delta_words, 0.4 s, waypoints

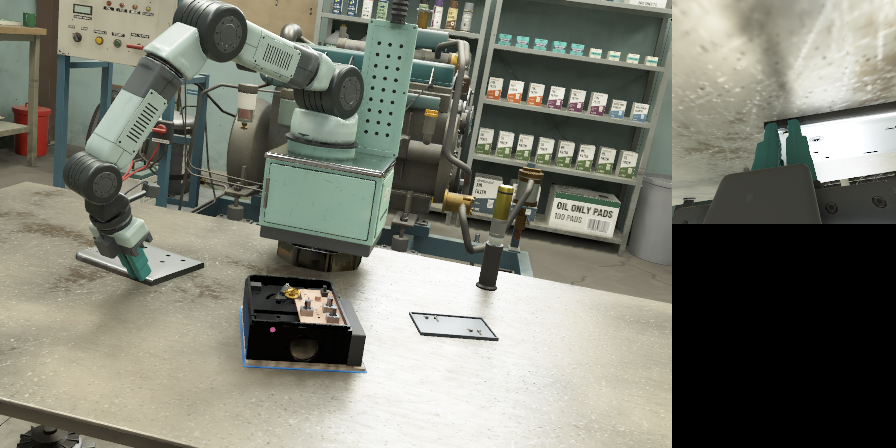R -304 473 1257, 28 85 46, -87 2 49, 10. Camera 501, 4 26 97, 99 -14 0

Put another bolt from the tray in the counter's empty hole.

R right 40 up 86 near 30 tipnear 5 ccw 4 tipleft 3 open 3
